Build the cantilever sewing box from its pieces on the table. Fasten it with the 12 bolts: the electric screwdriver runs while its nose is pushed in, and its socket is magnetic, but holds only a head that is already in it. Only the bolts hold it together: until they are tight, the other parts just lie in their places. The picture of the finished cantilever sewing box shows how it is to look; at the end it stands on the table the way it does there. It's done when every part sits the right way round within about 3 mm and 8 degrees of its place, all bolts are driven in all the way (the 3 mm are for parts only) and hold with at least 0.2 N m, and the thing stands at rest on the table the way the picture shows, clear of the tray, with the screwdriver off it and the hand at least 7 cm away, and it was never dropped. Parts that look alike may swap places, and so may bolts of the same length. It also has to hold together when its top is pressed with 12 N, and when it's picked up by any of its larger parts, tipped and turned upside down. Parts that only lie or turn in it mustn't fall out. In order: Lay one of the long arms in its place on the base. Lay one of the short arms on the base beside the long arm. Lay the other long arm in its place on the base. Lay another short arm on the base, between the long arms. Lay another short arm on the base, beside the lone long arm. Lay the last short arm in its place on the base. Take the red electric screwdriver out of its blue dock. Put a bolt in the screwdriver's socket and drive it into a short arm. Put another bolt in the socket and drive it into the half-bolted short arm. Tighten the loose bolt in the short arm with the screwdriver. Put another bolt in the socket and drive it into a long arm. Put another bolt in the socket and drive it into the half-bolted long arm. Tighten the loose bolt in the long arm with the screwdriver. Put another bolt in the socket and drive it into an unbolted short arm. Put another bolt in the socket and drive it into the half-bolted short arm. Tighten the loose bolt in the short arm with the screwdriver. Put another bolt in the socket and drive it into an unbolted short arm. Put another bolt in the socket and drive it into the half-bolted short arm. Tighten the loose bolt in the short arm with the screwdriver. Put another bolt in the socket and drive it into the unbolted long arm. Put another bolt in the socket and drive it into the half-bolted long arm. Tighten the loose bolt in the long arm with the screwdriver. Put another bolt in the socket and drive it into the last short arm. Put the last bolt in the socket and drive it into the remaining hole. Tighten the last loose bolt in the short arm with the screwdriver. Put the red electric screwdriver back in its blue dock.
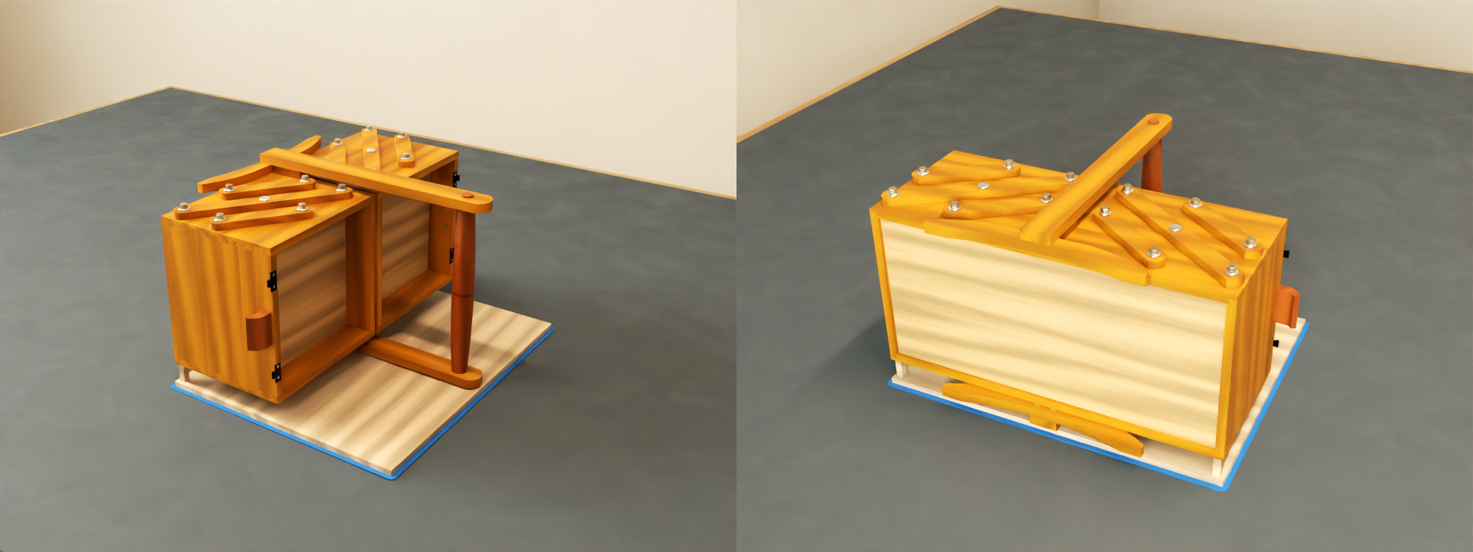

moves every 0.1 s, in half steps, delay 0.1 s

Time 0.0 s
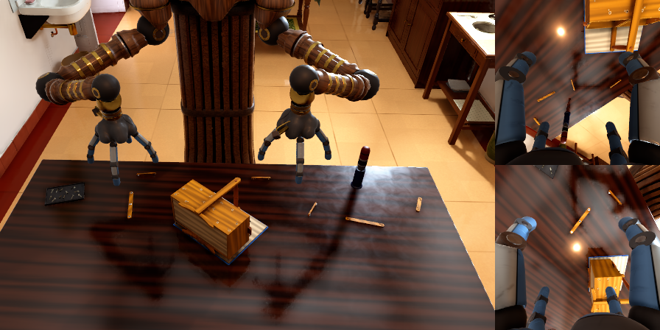C542 R396736522500600500600500503196t500390679i609500679m500609679r391500679e323704587 L541720510500600500400500498195t500610679i610500679m500390679r390500679e607692578

R500498503 L500498503
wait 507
R501496501 L500496503
R501486501 L500486503
R500472503e503474497 L501472501e497474497
R500460503e503458500 L501460501e499458499
R500450503e503450500 L500450503e496450499
R500444503e504446498 L499446504e496446499
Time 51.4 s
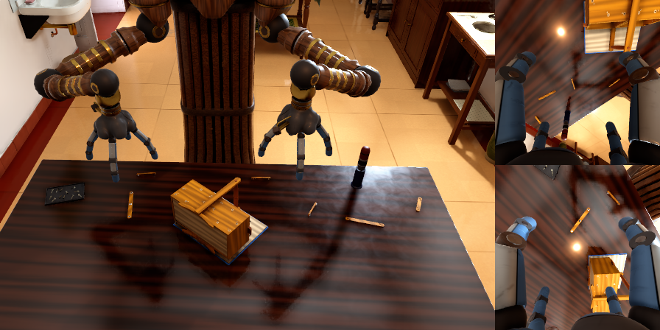C542 R396731522500600500600500503196t500390679i609500679m500609679r391500679e323698586 L541715509500600500400500498195t500610679i610500679m500390679r390500679e607687578

R500438503e504438498 L500438503e496438499
R501434501e506434500 L501432501e496434499
R501432501e507432501 L500430503e494434500
R500432503e509432502 L500432503e494434500
R500434503e510436504 L500436503e493436502
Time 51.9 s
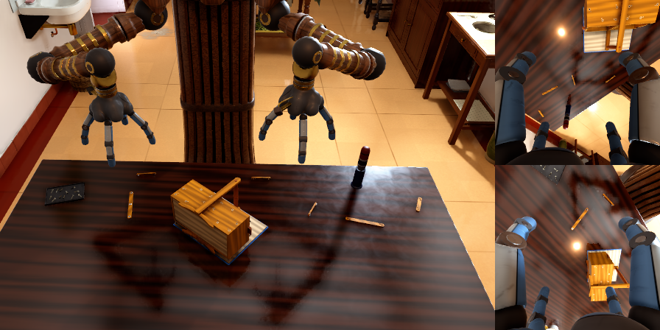C542 R396714522500600500600500503196t500390679i609500679m500609679r391500679e322681586 L541698510500600500400500497195t500610679i610500679m500390679r390500679e607670578

R500440503e512442505 L500442503e492444500
R500450503e513450507 L500450503e490452502
R501460501e513458507 L500458503e490460502
R501470501e513470507 L500470503e492472503
R500482503e513484507 L500484503
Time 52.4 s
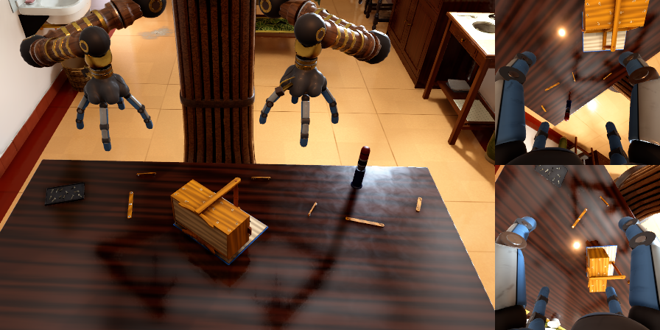C542 R396699522500600500600500503196t500390679i609500679m500609679r391500679e322666585 L541683510500600500400500497195t500610679i610500679m500390679r390500679e608655578

R500494503e512496505 Le493496502
hold
hold
L501498501
hold
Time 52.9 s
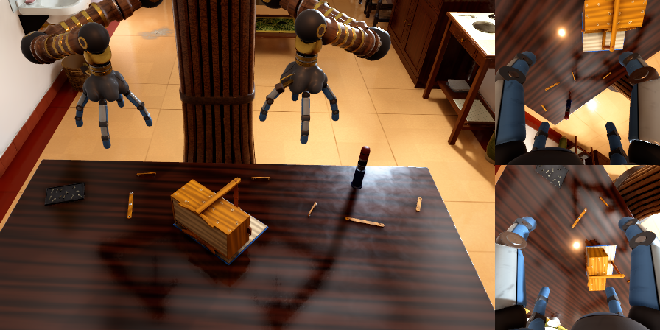C542 R396697522500600500600500503196t500390679i609500679m500609679r391500679e322665586 L541681510500600500400500498195t500610679i610500679m500390679r390500679e607653578

hold
hold
hold
B499504499
B497516496
B495530493
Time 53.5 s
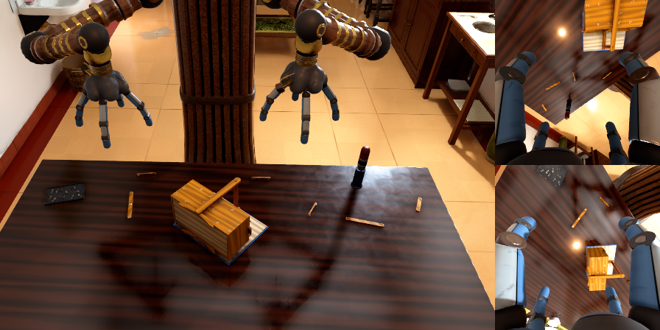C542 R396697522500600500600500502196t500390679i609500679m500609679r391500679e323665587 L541681510500600500400500498195t500610679i610500679m500390679r390500679e608653578

B493538492
B493535493
B495524495
hold
hold
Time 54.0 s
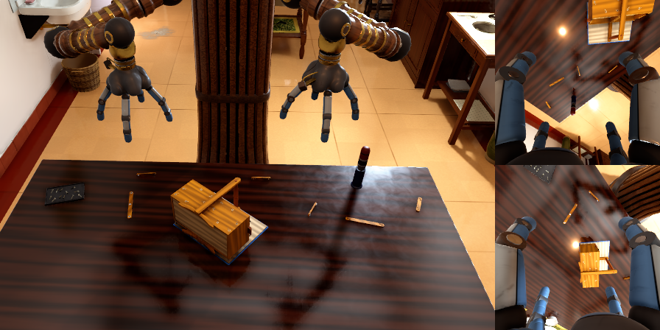C542 R412696528499600500600501500196t500390679i609500679m500609679r391500679e337665593 L557681512499600500400499500195t500610679i610500679m500390679r390500679e622653578

hold
hold
hold
hold
hold
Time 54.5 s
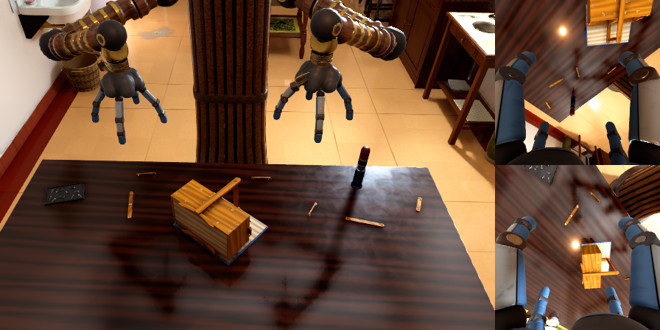C542 R407697528500600500600500500196t500390679i609500679m500609679r391500679e337665594 L552681511500600500400500500195t500610679i610500679m500390679r390500679e621653578

hold
hold
hold
hold
L502498504
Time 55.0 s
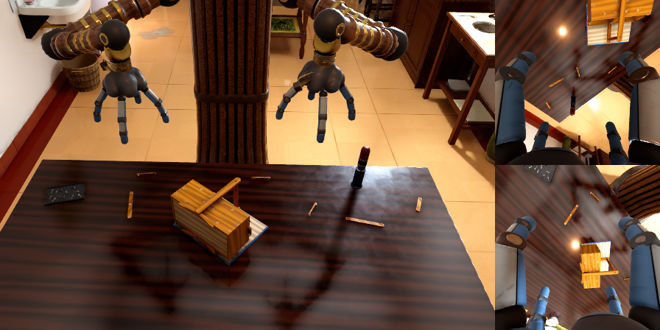C542 R408697528500600500600500500196t500390679i609500679m500609679r391500679e337665594 L553681511500600500400500500195t500610679i610500679m500390679r390500679e622653578

hold
hold
hold
hold
hold
hold
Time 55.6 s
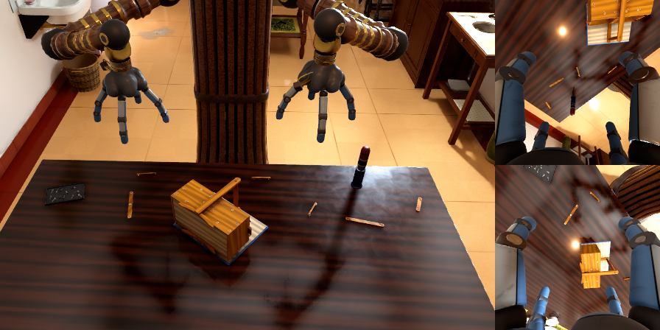C542 R408697528500600500600500500196t500390679i609500679m500609679r391500679e337665594 L553681511500600500400500500195t500610679i610500679m500390679r390500679e622653578

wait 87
Lt500499500i499500500m500501500r501500500
L506510503500502500500t500493500i493500500m500507500r507500500e504494504
L514526502500506500500t500488500i488500500m500512500r512500500e519486515
L526544505500510500500t500489500i489500500m500511500r511500500e531478526
L533558506500512500500t500492500i489500500m500511500r511500500e535474533
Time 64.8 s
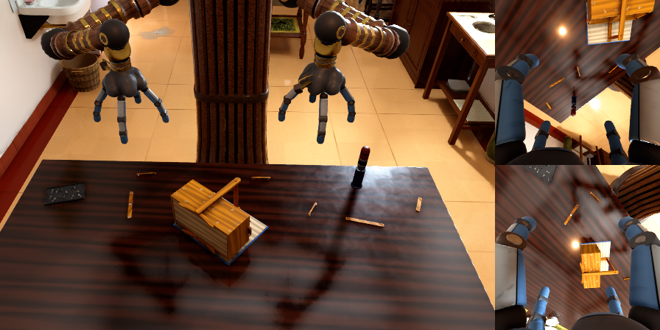C542 R408697528500600500600500500196t500390679i609500679m500609679r391500679e337665594 L555684511500600500400500502185t500602679i602500679m500398679r398500679e624651580

L540568507499516501500t500495500i489500500m500511500r511500500e538466538
L546582507499522501500t500495500i489500500m500511500r511500500e538474541
L548588507499526501500t500494500i489500500m500511500r511500500e530506536
L548588507499526501500t500493500i489500500m500511500r511500500
L547590508499528501500t500492500i489500500m500511500r511500500e515548531
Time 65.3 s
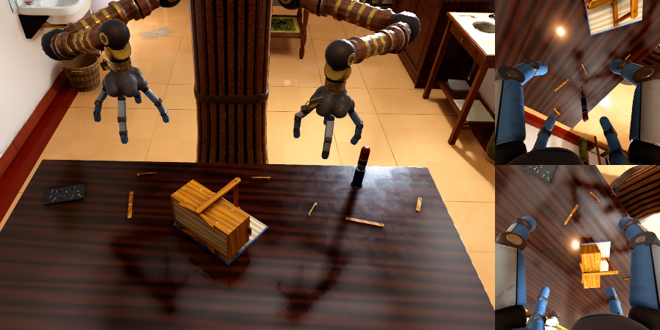C542 R408697528500600500600500500196t500390679i609500679m500609679r391500679e337665593 L566705512501600500402501521156t500591679i585500679m500415679r415500679e634646590

L546590507500530500500t500491500i489500500m500511500r511500500
L546590507500530500500t500491500i488500500m500512500r512500500
L546590507499530501500t500491500i488500500m500512500r512500500e509544525
L545586504497530500500t500491500i488500500m500512500r512500500
L544588505499530499500t500491500i488500500m500512500r512500500e502556524
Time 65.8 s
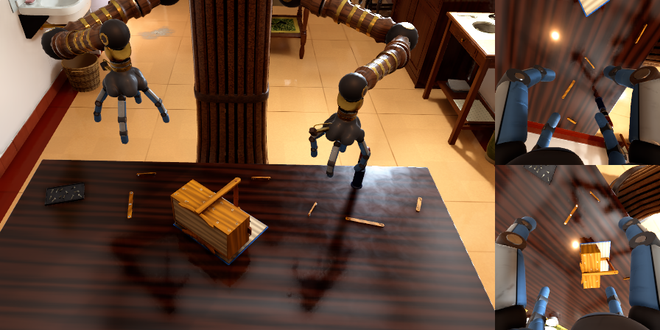C542 R409697528500600500600500500196t500390679i609500679m500609679r391500679e337664594 L579730513499600501412499547124t500577679i567500679m500433679r433500679e638658600

L544588508499530499500t500489500i488500500m500512500r512500500
L547588508499530499500t500488500i487500500m500513500r513500500
L547586505499530499500t500488500i487500500m500513500r513500500e499532518
L546588507499528499500t500487500i487500500m500513500r513500500
L544586505499524499500t500487500i494500500m500506500r506500500e495532512
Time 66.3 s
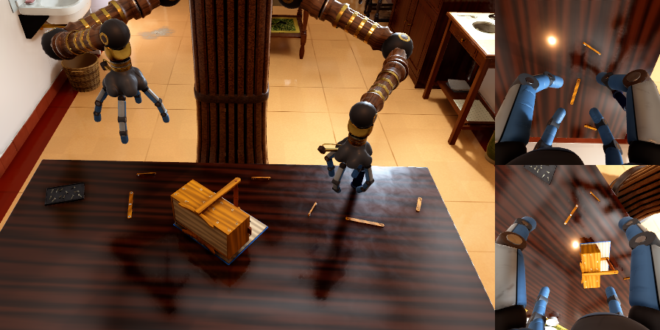C542 R409697528500600500600500500196t500390679i609500679m500609679r391500679e337665594 L592755514500600501430500571088t500559679i549500679m500452679r451500679e639671607

L541582505499522501500t500487500i494500500m500506500r506500500
L538574506497518500500t500494499i497500499m500503499r503500499
L533566506499514499500t500491496i483500494m500517494r517500494e490524502
L523554505499512499500t500482492i471500487m500529487r529500487
L513544501499508499500t500474488i462500479m500538479r538500479
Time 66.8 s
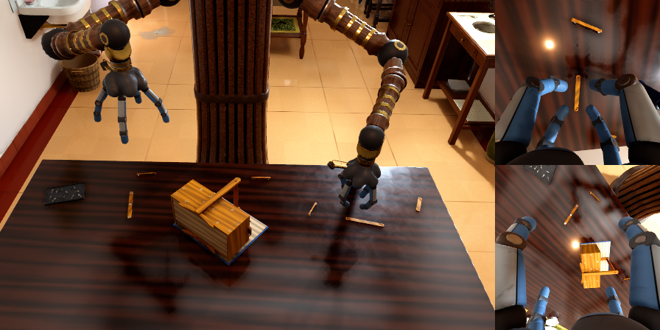C542 R409697528500600500600500500196t500390679i609500679m500609679r391500679e337665594 L603778516500600500445499584059t500542678i536500678m500464678r464500678e638679610

L506536503499504499500t500481491i475500485m500525485r525500485
L500526503t500512508i526500512m500474512r474500512
L499514501t500518511
Lt500516508
hold
